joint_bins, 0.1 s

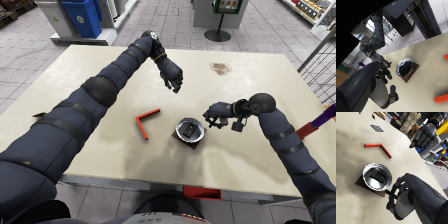R joints 20 37 -22 116 57 -80 -14, 468 -166 834, -2 1 -100, 61 79 0, 0, tips 18 36 106, 19 56 107, 7 44 65, -10 42 57, -22 41 52. L joints 74 1 -50 30 97 -107 -110, 583 12 912, -7 -24 -97, 75 63 -21, 8, tips 17 -30 106, 18 -64 108, 6 -43 74, -10 -40 66, -21 -39 59. Torso joints 655. Base. Camera 125 5 1358, 60 4 -80, 7 -100 0

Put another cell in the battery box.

132 121 120 123 122 129 128 1 128 128 128 128 128 128 128 128 128 128 128 128 128 128 128 128 128 128 128 128 128 128 23 128 128 128 128 128 128 128 128 128 128 128 128 128 128 128 128 128 128 128
